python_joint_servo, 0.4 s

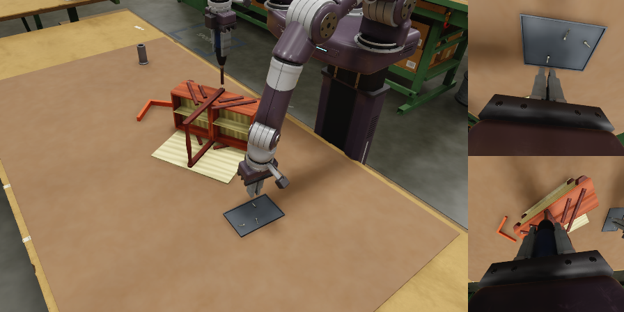R joints -2 9 21 129 0 20 0, 325 -178 316, 0 0 -100, -4 100 0, 34. L joints 3 61 37 63 26 23 -125, 464 169 60, -3 -17 -98, 99 -15 -1, 8. Torso joints 843. Base. Camera 944 729 802, -45 -62 -64, -80 59 0
right.servo_j([-0.038, 0.162, 0.373, 2.249, -0.008, 0.358, 0.006])
right.gripper.move(0.034)
left.servo_j([0.044, 1.064, 0.652, 1.102, 0.454, 0.398, -2.184])
left.gripper.move(0.008)
torso.move(0.843)
base.move(0.000, 0.000, 0.000)

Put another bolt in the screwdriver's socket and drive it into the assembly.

right.servo_j([-0.037, 0.168, 0.378, 2.247, -0.005, 0.350, 0.003])
right.gripper.move(0.000)
left.servo_j([0.044, 1.062, 0.651, 1.103, 0.453, 0.398, -2.183])
left.gripper.move(0.009)
